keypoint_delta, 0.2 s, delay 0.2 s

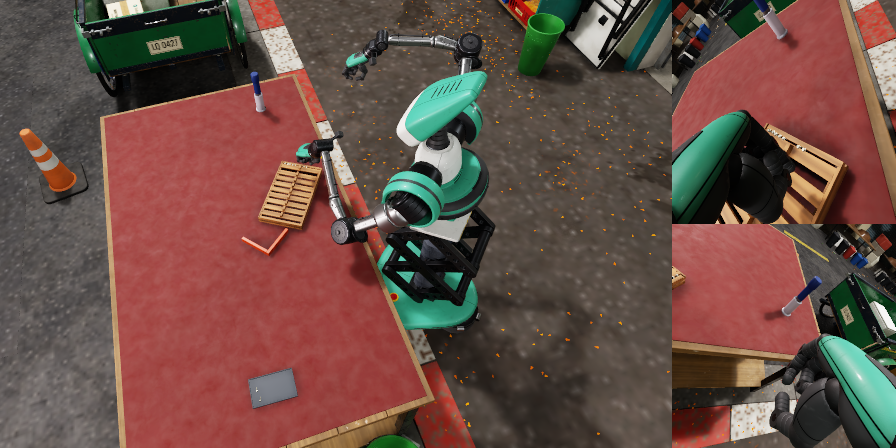R 54 1316 1635, 0 100 0, -98 0 21, 2, tips 18 34 106, 18 59 108, 6 43 74, -10 40 66, -21 39 59. L -131 1481 1318, 1 100 1, 68 0 -73, 0, tips 21 -45 81, 17 -48 125, 6 -43 74, -10 -40 66, -22 -39 60. Base. Camera 1579, -1 83 56, 100 2 0

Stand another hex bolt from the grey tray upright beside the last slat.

R500500500495500501504500499t500501500m500500500r500500500l500500500 L433508517500500501500500501t500500500i500500500m500500500r500500500l500500500
